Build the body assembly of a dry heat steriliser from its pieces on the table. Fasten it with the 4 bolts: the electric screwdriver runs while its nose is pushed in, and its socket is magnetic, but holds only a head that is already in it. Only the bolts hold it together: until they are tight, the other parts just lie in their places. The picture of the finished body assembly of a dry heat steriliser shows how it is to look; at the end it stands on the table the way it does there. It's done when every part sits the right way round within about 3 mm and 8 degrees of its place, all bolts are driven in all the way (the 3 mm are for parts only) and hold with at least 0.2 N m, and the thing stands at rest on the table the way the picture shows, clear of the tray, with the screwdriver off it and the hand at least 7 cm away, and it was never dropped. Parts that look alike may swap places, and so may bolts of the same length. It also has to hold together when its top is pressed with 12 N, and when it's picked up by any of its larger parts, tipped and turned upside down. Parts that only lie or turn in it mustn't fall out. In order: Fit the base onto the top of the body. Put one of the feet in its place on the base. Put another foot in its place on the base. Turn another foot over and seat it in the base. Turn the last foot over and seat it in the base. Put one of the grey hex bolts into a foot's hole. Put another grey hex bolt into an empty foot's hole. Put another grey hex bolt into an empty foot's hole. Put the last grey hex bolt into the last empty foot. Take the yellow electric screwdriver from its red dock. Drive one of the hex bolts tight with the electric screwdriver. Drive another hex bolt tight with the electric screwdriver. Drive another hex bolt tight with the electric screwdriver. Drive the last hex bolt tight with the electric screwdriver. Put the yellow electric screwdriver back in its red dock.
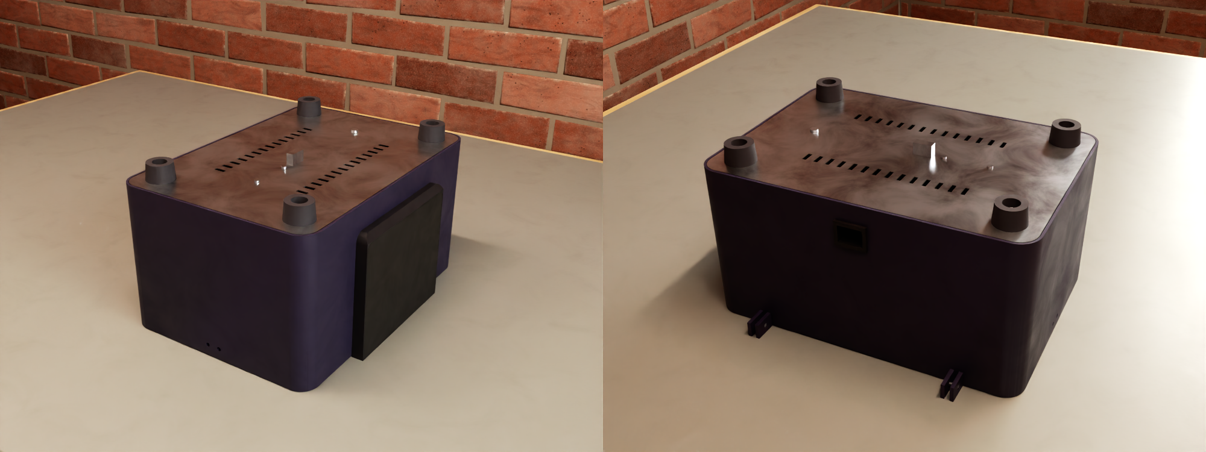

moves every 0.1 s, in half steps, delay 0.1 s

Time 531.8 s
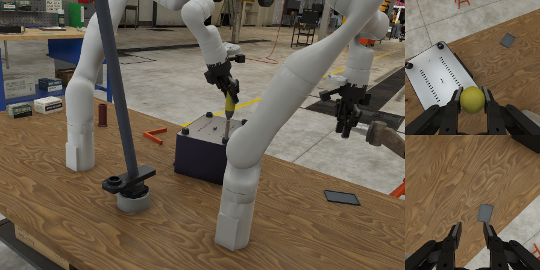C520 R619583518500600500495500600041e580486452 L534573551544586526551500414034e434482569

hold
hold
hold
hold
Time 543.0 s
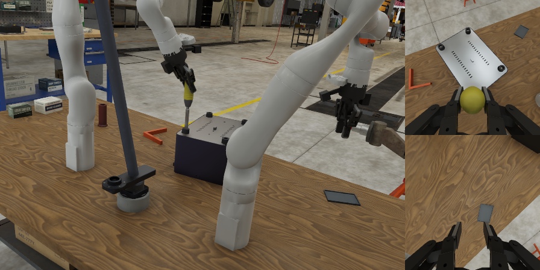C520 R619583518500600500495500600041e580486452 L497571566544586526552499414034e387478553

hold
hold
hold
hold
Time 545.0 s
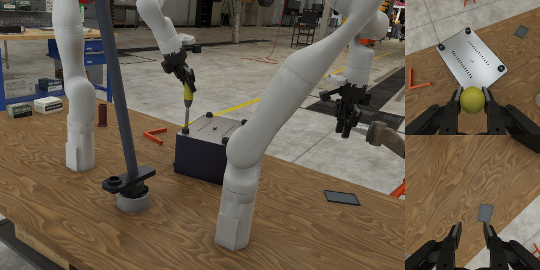C520 R619583518500600500495500600041e580486452 L497571566544586526552499414034e387478553

hold
hold
hold
hold
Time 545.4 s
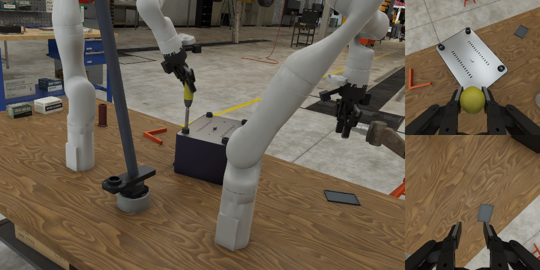C520 R619583518500600500495500600041e580486452 L497571566544586526552499414034e387478553

hold
hold
hold
hold
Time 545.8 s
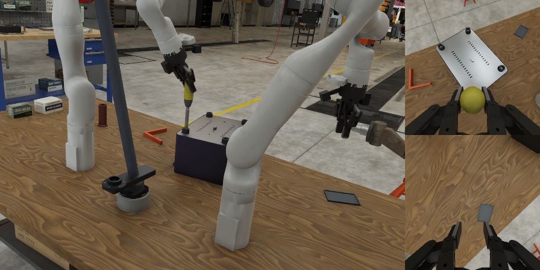C520 R619583518500600500495500600041e580486452 L497571566544586526552499414034e387478553

hold
hold
hold
hold
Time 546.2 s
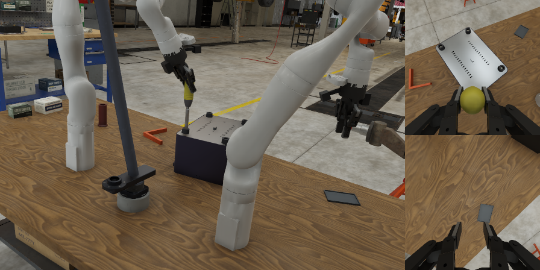C520 R619583518500600500495500600041e580486452 L497571566544586526552499414034e387478553

hold
hold
hold
hold
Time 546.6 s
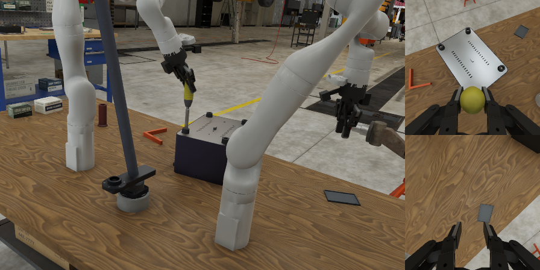C520 R619583518500600500495500600041e580486452 L497571566544586526552499414034e387478553

L497506500
L497504500
L497502500
L497502500
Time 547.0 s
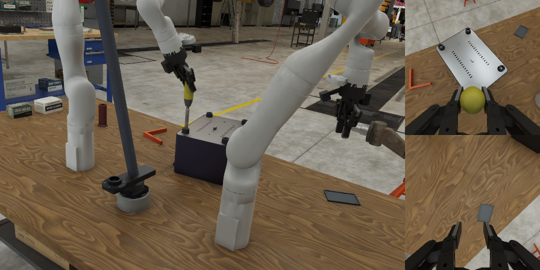C520 R619583518500600500495500600041e580486452 L497570566544586526552499414034e387478553

L497502500
L496500502
hold
L499498501
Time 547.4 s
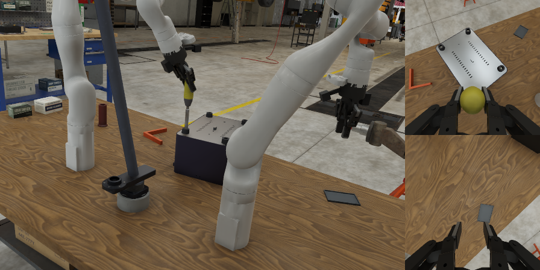C520 R619583518500600500495500600041e580486452 L497570566544586526551499414034e387478552

L500496500
hold
hold
L497498500
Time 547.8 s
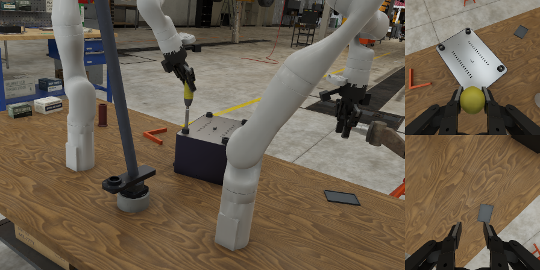C520 R619583518500600500495500600041e580486452 L497570566544586526552499414034e387478553

hold
hold
hold
hold
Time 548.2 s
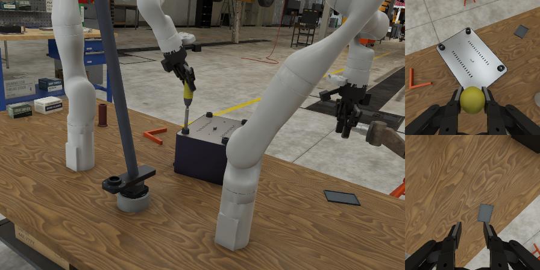C520 R619583518500600500495500600041e580486452 L497570566544586526552499414034e387478553

hold
hold
hold
L500500500
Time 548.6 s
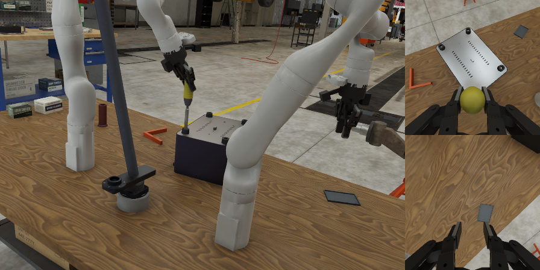C520 R619583518500600500495500600041e580486452 L497570566544586526552499414034e387478553

hold
hold
hold
hold
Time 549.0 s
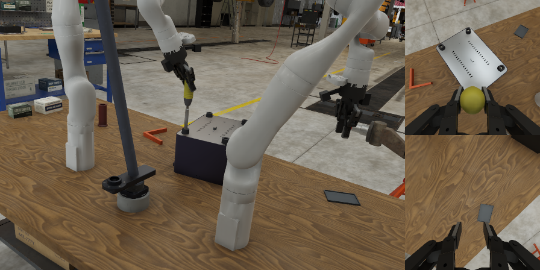C520 R619583518500600500495500600041e580486452 L497570566544586526552499414034e387478553

hold
hold
hold
hold
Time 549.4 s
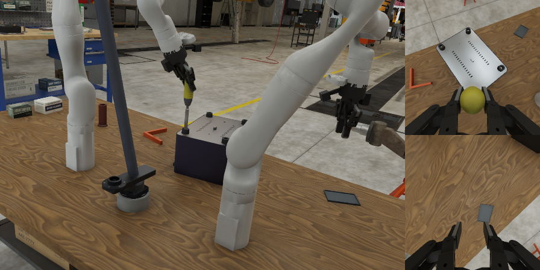C520 R619583518500600500495500600041e580486452 L497570566544586526552499414034e387478553

hold
hold
hold
hold
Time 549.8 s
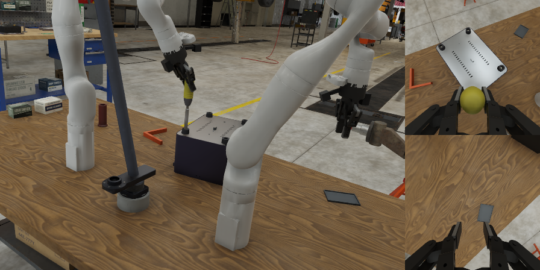C520 R619583518500600500495500600041e580486452 L497570566544586526552499414034e387478553

hold
hold
hold
hold
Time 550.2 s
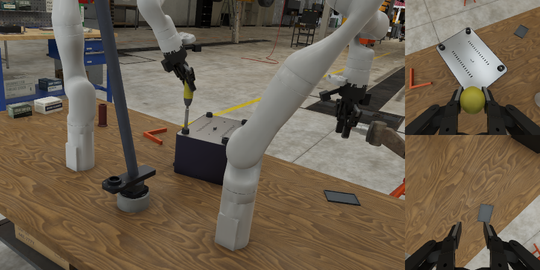C520 R619583518500600500495500600041e580486452 L497570566544586526552499414034e387478553

hold
hold
hold
hold
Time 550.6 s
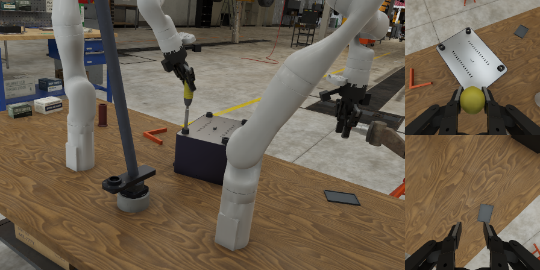C520 R619583518500600500495500600041e580486452 L497570566544586526552499414034e387478553

hold
hold
hold
hold
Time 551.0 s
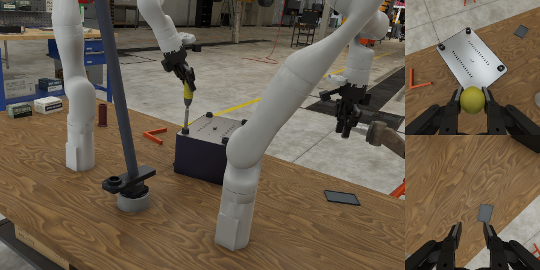C520 R619583518500600500495500600041e580486452 L497570566544586526552499414034e387478553

hold
L500498500
hold
L500498497
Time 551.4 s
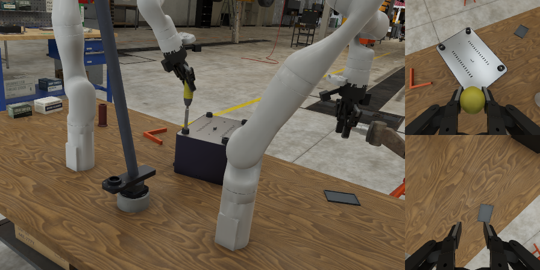C520 R619583518500600500495500600041e580486452 L497570566544586526552499414034e387478553

hold
L499498499
L499498499
L499500499
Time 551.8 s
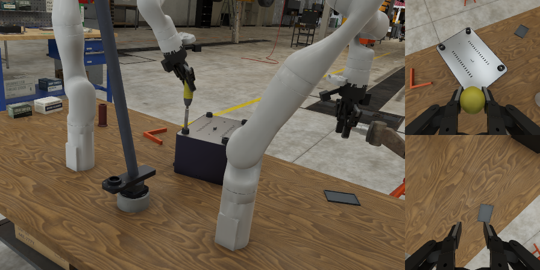C520 R619583518500600500495500600041e580486452 L497570566544586526552500414034e387478553

hold
hold
L500500500
hold
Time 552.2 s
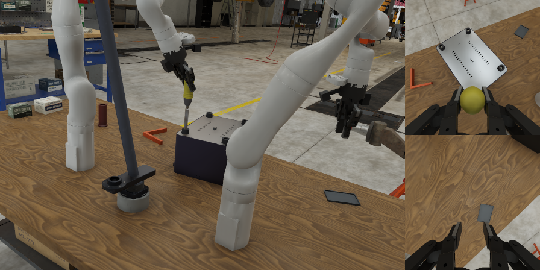C520 R619583518500600500495500600041e580486452 L497570566544586526552500414034e387478553

L499500501499500501500
hold
L497502500
hold
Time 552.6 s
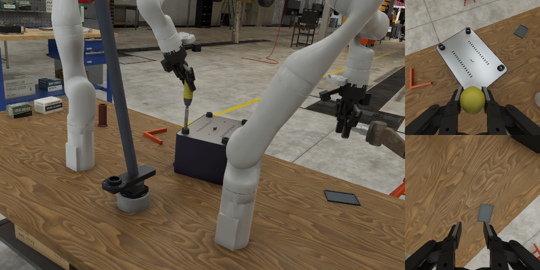C520 R619583518500600500495500600041e580486452 L497570566544586526551499414034e387478553

hold
hold
L499502499
hold
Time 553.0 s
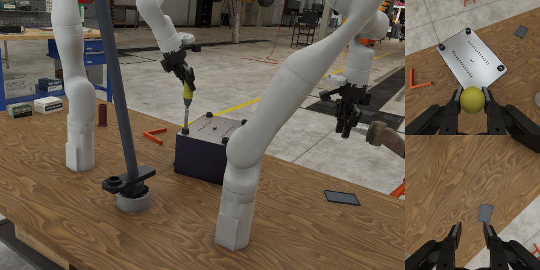C520 R619583518500600500495500600041e580486452 L497570566544586526552499414034e386478552

L500504500
hold
L500506500
hold
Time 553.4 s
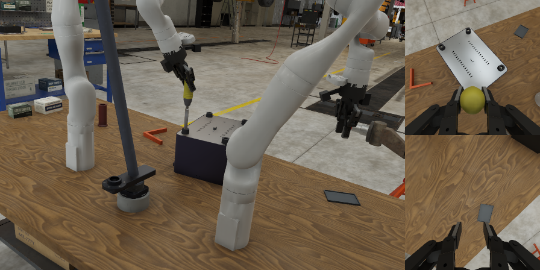C520 R619583518500600500495500600041e580486452 L497570566544586526552500414034e387478553

hold
hold
L500506500
hold
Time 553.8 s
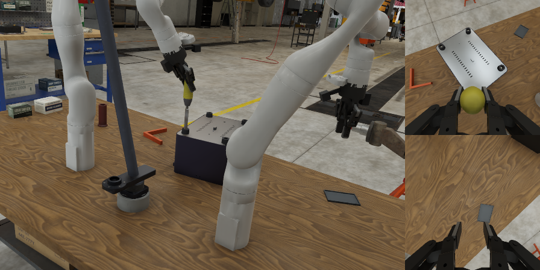C520 R619583518500600500495500600041e580486452 L497570566544586526552500414034e387478553

L500508500
hold
L500508500
hold
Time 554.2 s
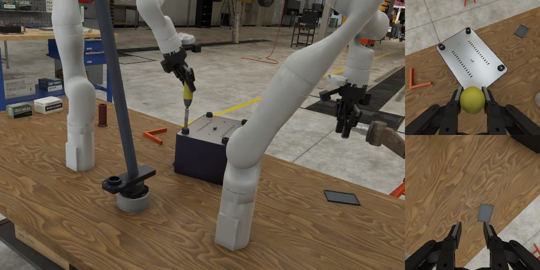C520 R619583518500600500495500600041e580486452 L497570566544586526552500414034e387478553

L501508501
hold
L500508500
hold
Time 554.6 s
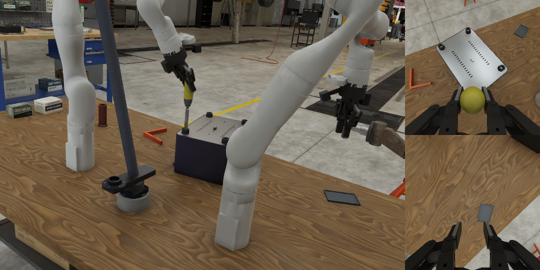C520 R619583518500600500495500600041e580486452 L497570566544586526552500414034e387478553

hold
L497508500
hold
hold
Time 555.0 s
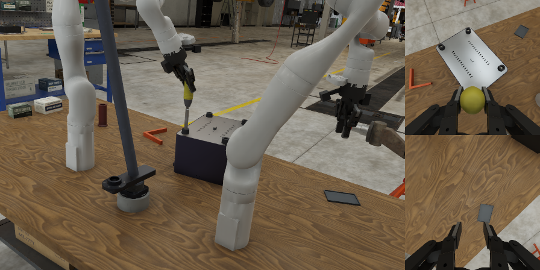C520 R619583518500600500495500600041e580486452 L497571566544586526552500414034e387478553

L500510500
hold
hold
hold
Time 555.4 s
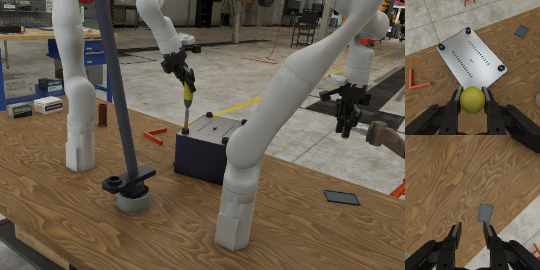C520 R619583518500600500495500600041e580486452 L497571566544586526552500414034e387478553

L499510499
hold
hold
hold
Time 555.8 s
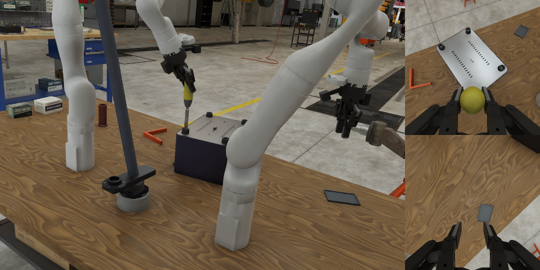C520 R619583518500600500495500600041e580486452 L497571566544586526552500414034e387478553

hold
hold
hold
hold
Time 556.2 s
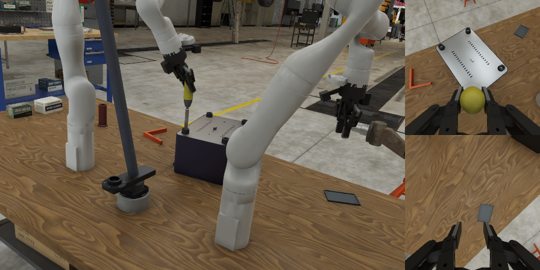C520 R619583518500600500495500600041e580486452 L497571566544586526552500414034e387478553

hold
hold
hold
hold
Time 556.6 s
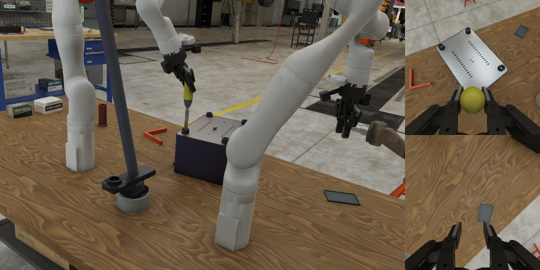C520 R619583518500600500495500600041e580486452 L497571566544586526552500414034e387478553

hold
hold
hold
hold
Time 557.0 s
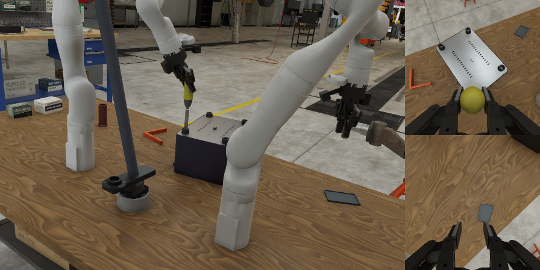C520 R619583518500600500495500600041e580486452 L497571566544586526552500414034e387478553

hold
hold
hold
hold
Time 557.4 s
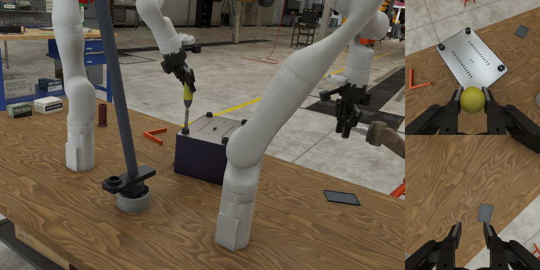C520 R619583518500600500495500600041e580486452 L497571566544586526552500414034e387478553

hold
hold
hold
hold
